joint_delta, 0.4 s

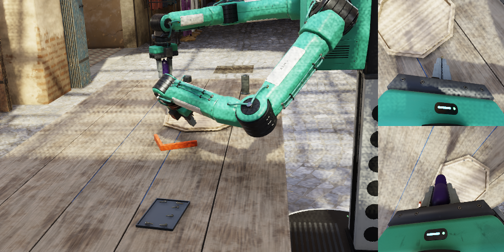R joints 84 23 -86 76 -96 90 -82, 688 -109 192, 0 0 -100, -71 -70 0, 33. L joints 40 33 -46 89 88 -90 87, 546 130 63, -30 -57 -77, -77 62 -16, 2. Torso joints 643. Base. Camera 268 1773 589, 17 -94 -31, -99 -16 -5

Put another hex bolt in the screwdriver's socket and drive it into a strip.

R497500498501497495500490 L501399485452493534623498 B500500500
